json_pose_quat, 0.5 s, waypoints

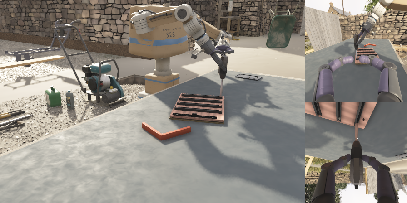R 581 -344 929, 49 38 -79, -60 80 0, 22, tips 0 -19 145, 0 20 145. L 479 -112 959, 41 -91 -1, -91 -41 0, 11, tips 0 14 129, 0 -13 130. Base. Camera 1080 -1542 1196, -57 75 -33, 80 60 0
{"right": {"position": [0.581, -0.344, 0.929], "rotation": [0.310, -0.299, 0.896, 0.106], "gripper": 0.022, "thumb": [0.000, -0.019, 0.145], "index": [0.000, 0.020, 0.145]}, "left": {"position": [0.479, -0.112, 0.959], "rotation": [0.380, 0.597, -0.385, 0.592], "gripper": 0.011, "thumb": [0.000, 0.014, 0.129], "index": [0.000, -0.013, 0.130]}, "base": [0.000, 0.000, 0.000]}

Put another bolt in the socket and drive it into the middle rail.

{"right": {"position": [0.580, -0.344, 0.939], "gripper": 0.007, "thumb": [0.000, 0.012, 0.129], "index": [0.000, -0.025, 0.116]}, "left": {"position": [0.478, -0.111, 0.959], "rotation": [0.380, 0.597, -0.385, 0.593], "thumb": [0.000, 0.015, 0.129], "index": [0.000, -0.014, 0.130]}}
